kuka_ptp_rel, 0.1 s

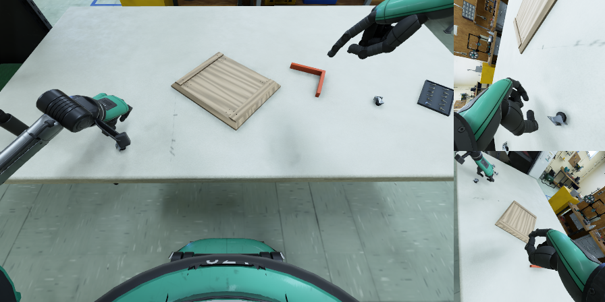R joints 40 47 0 115 74 -100 -13, 469 -269 262, 0 0 -100, 71 70 0, 0, tips 32 78 94, 28 110 122, 5 41 64, -10 38 58, -22 37 55. L joints 11 55 -17 119 24 -67 5, 487 326 43, 12 43 -89, -92 39 7, 11, tips 16 -28 104, 18 -64 104, 6 -44 72, -10 -40 65, -22 -39 58. Torso joints 229. Base. Head 0 52. Camera 134 0 502, 50 0 -87, 0 -100 0

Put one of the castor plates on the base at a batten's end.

L: PTP_REL {A1 -0.64, A2 -0.75, A3 -1.94, A4 1.86, A5 -5.63, A6 -2.40, A7 1.69}
L: GRIP(0.0)
L: SET_thumb({thumb_x -0.7, thumb_y 8.8, thumb_z 3.8})
L: SET_index({index_x -1.9, index_y -8.9, index_z 5.0})
L: SET_ring({ring_x 0.0, ring_y 0.2, ring_z 1.1})
L: SET_little({little_x 0.0, little_y 0.0, little_z 1.3})
